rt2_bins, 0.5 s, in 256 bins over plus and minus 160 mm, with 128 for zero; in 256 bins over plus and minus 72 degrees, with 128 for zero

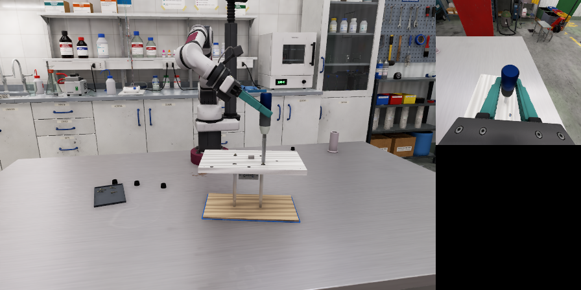R 509 84 306, 15 80 -57, 98 -19 0, 30. Camera 1274 -168 449, -95 15 -28, 16 99 -1

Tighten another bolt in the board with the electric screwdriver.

0 128 128 125 128 128 128 255
